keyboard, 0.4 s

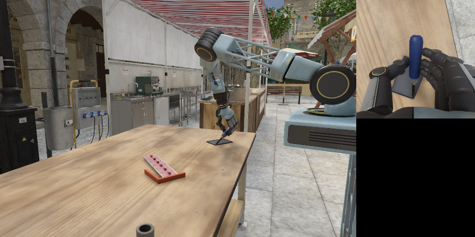R 333 340 1570, 25 92 29, 75 0 -66, 25, tips 0 -26 175, 30 22 178, 0 22 178, -30 22 178. Base. Camera 1177, 0 16 99, 100 0 0

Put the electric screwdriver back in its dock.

> d9 r8 w10 x15
